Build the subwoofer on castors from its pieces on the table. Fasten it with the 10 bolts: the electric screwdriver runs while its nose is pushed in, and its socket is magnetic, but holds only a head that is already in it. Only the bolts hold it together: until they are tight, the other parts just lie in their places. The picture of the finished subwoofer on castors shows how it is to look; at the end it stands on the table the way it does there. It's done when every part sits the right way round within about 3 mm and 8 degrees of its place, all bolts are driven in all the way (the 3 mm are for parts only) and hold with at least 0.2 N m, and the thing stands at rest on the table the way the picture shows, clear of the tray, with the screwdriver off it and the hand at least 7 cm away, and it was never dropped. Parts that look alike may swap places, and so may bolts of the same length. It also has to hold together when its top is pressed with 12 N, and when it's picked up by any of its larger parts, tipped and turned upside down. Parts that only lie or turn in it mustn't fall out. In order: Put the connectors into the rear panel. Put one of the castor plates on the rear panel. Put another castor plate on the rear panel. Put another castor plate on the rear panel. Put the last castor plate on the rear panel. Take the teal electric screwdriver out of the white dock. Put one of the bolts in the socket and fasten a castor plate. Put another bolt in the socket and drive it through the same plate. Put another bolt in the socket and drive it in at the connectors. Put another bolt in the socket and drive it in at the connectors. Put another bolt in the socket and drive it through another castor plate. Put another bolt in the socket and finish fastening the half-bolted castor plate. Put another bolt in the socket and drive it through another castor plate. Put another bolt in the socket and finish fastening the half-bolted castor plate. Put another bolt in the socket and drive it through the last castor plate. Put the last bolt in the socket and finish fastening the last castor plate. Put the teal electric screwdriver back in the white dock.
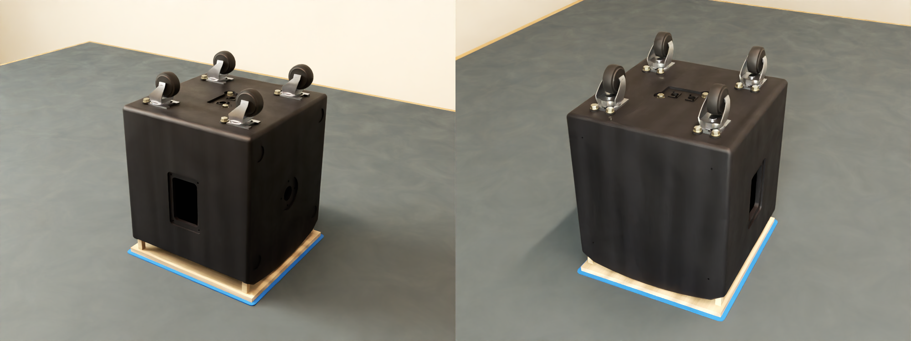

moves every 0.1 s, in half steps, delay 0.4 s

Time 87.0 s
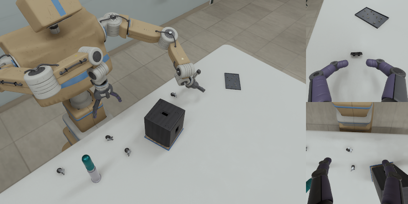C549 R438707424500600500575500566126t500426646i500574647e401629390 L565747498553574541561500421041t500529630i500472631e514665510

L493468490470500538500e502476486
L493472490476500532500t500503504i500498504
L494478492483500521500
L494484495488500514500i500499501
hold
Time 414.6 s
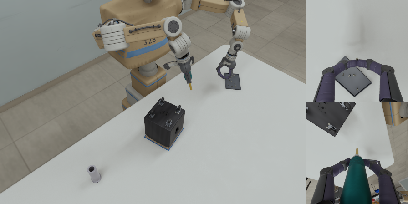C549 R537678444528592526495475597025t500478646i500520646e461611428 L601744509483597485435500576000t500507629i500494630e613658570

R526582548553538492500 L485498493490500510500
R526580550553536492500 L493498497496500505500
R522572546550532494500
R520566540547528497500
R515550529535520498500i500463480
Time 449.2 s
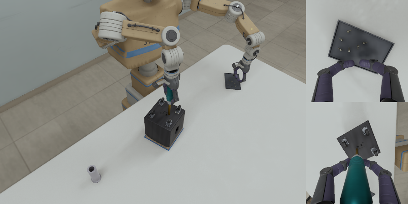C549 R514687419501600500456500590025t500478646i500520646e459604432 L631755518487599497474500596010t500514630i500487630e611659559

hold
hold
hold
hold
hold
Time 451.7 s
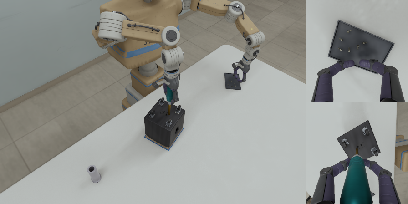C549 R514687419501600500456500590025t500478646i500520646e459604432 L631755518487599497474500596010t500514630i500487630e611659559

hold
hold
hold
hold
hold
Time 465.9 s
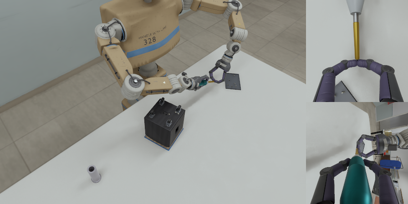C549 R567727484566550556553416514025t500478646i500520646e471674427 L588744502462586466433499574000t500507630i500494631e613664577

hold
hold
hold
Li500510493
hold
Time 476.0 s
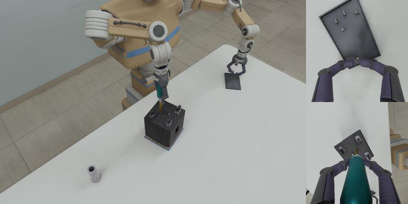C549 R504683420502600501462500592025t500478646i500520646e448602431 L630755532493599489415500553010t500514630i500487630e613662583

hold
hold
hold
hold
R497498500
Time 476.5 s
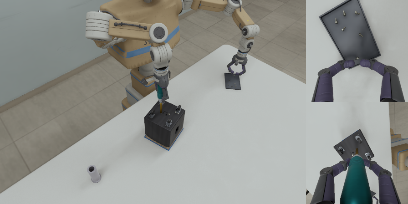C549 R504684421502600501462500592025t500478646i500520646e448603430 L630755532493599489415500553010t500514630i500487630e613662583

R496496498
hold
R494496502
R496496501
R499496498
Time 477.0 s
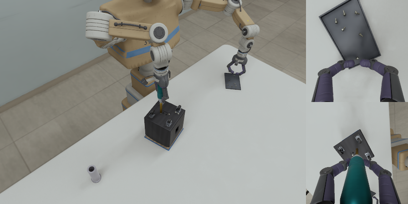C549 R504684421502600501462500592025t500478646i500520646e448603430 L630755532493599489415499553010t500514630i500487630e613662582

hold
R501496504
R498496504
R494496499
R496496498
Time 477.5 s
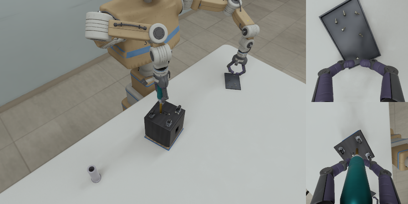C549 R504684420502600501462500592025t500478646i500520646e448603430 L630755532493599489415500553010t500514630i500487630e613662583

R501496502
hold
R495496503
R492498503
R496498501
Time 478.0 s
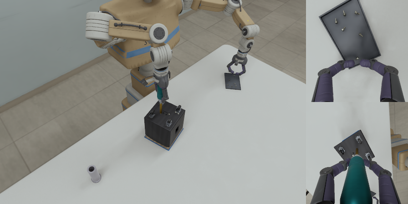C549 R504684420502600501462500592025t500478646i500520646e448603430 L630755532493599489415500553010t500514630i500487630e613662583

R499498498
hold
hold
R497496502
hold
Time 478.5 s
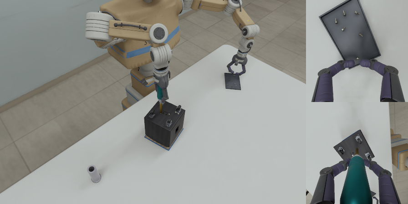C549 R504685420502600501462500592025t500478646i500520646e448603430 L630755532493599489415500553010t500514630i500487630e613662583

hold
R497498502
hold
R498498504
hold
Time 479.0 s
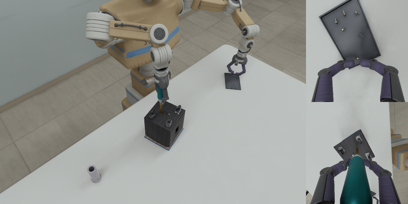C549 R504685420502600501462499592025t500478646i500520646e448603430 L630755531493599489415500553010t500514630i500487630e613662583

R496498501
hold
hold
R498496501
R497496502
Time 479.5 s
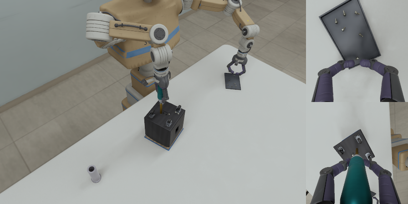C549 R504685420501600501462500592025t500478646i500520646e448603430 L630755531493599489415500553010t500514630i500487630e613662583

hold
hold
hold
R498496501
hold
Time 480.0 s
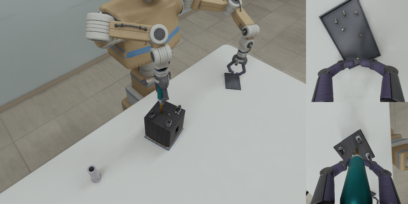C549 R504685420502600501462500592025t500478646i500520646e448603429 L630755532493599489415499553010t500514630i500487630e613662583

hold
hold
hold
hold
hold
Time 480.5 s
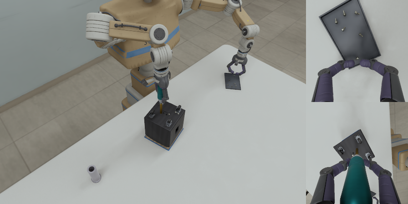C549 R504685420502600501462500592025t500478646i500520646e448603429 L630755532493599489415500553010t500514630i500487630e613662583

hold
hold
hold
hold
hold
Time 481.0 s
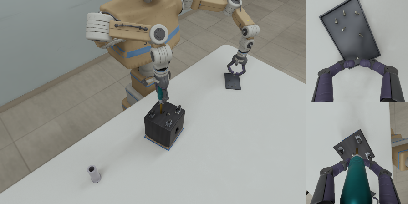C549 R504685420502600501462500592025t500478646i500520646e448603430 L630755532493599489415500553010t500514630i500487630e613662583

hold
hold
hold
hold
hold
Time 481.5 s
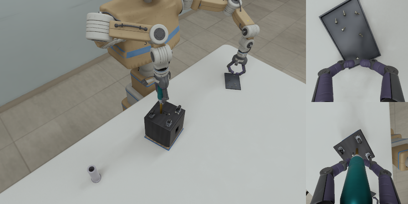C549 R504685420502600501462500592025t500478646i500520646e448603430 L630755532493599489415500553010t500514630i500487630e613662583

hold
hold
hold
hold
hold
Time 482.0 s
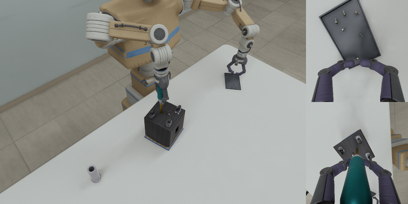C549 R504685420502600501462500592025t500478646i500520646e448603430 L630755532493599489415500553010t500514630i500487630e613662583

hold
hold
hold
hold
hold
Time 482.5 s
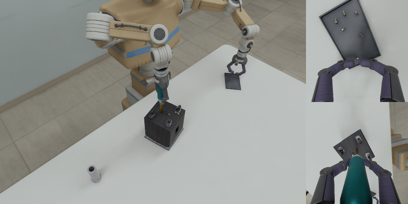C549 R504685420502600501462500592025t500478646i500520646e448603430 L630755532493599489415500553010t500514630i500487630e613662583

hold
hold
hold
hold
hold
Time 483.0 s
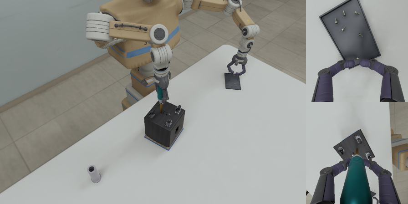C549 R504685420502600501462500592025t500478646i500520646e448603430 L630755532493599489415500553010t500514630i500487630e613662583

hold
hold
hold
hold
R496496501
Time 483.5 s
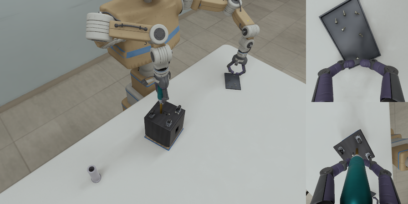C549 R504685420502600501462500592025t500478646i500520646e448603430 L630755532493599489415500553010t500514630i500487630e613662583

R496494501499500498500
R494496502
hold
R496498501
hold
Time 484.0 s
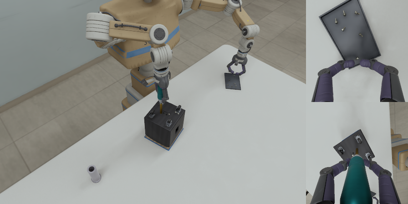C549 R504685420502600501462500592025t500478646i500520646e448603429 L630755532493599489415499553010t500514630i500487630e613662583

hold
R500496503
R497496502
R496496501
hold
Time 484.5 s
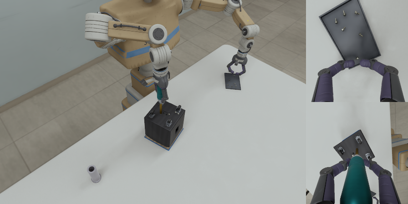C549 R504685420502600501462500592025t500478646i500520646e447603429 L630755532493599489415500553010t500514630i500487630e613662583

hold
R498498501
hold
hold
hold
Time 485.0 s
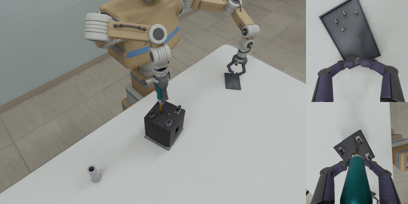C549 R504685420502600501462500592025t500478646i500520646e447603429 L630755532493599489415500553010t500514630i500487630e613662583

hold
hold
hold
hold
hold
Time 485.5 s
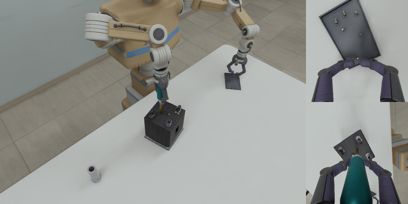C549 R504686420502600501462500592025t500478646i500520646e447603429 L630755532493599489415500553010t500514630i500487630e613662583

hold
hold
hold
hold
hold
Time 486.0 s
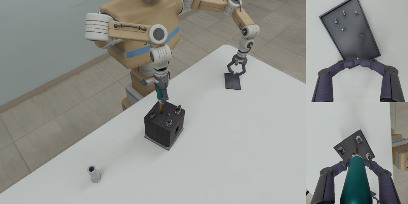C549 R504686420502600501462500592025t500478646i500520646e448603429 L630755532493599489415500553010t500514630i500487630e613662582

hold
hold
hold
hold
hold
